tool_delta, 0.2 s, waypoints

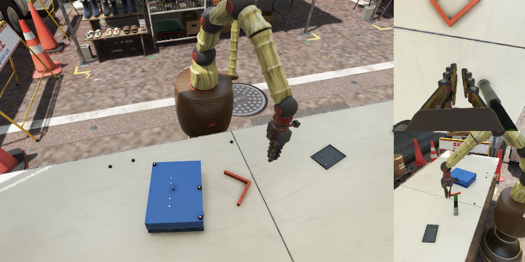R 303 845 688, -1 100 -1, -41 0 91, 11. Base. Camera 961, -3 70 71, 100 4 0

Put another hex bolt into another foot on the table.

R446498511500499517500
